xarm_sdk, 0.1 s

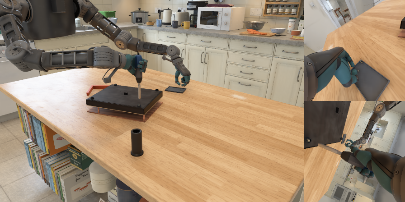R 734 -115 235, 84 44 -32, -47 88 -3, 0, tips 65 96 78, 21 33 76, 5 29 62, -11 31 64. L 700 322 27, -5 -13 -99, -95 30 1, 2, tips 18 -34 106, 18 -60 108, 6 -43 74, -10 -40 66. Base. Camera 1231 -1018 521, -44 81 -38, 88 48 -1
right.set_servo_cartesian([734.2, -115.0, 234.5, -173.9, 71.3, -146.0])
right.set_gripper_position(0)
right.move_thumb(65.0, 96.5, 78.1)
right.move_index(21.1, 32.7, 75.9)
right.move_middle(5.5, 28.9, 62.2)
right.move_ring(-11.0, 31.0, 64.5)
left.set_servo_cartesian([699.6, 321.6, 26.8, 179.7, -7.7, -107.3])
left.set_gripper_position(20)
left.move_thumb(17.6, -34.2, 106.4)
left.move_index(18.2, -59.6, 107.5)
left.move_middle(6.4, -43.4, 74.3)
left.move_ring(-10.0, -40.3, 66.3)
base.move(0.0, 0.0, 0.0)

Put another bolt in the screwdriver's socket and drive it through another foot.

right.set_servo_cartesian([738.9, -86.8, 235.1, -173.9, 71.1, -143.9])
right.move_thumb(64.7, 95.7, 80.0)
right.move_index(21.8, 33.0, 71.2)
right.move_middle(5.0, 32.2, 58.2)
right.move_ring(-11.0, 33.2, 59.9)
left.set_servo_cartesian([687.3, 348.8, 26.9, 179.8, -7.8, -105.4])
left.set_gripper_position(16)
left.move_thumb(17.7, -34.3, 106.4)
left.move_index(17.9, -59.4, 107.5)
left.move_middle(6.4, -43.1, 74.2)
left.move_ring(-9.9, -40.3, 66.4)
base.move(0.0, 0.0, -1.8)
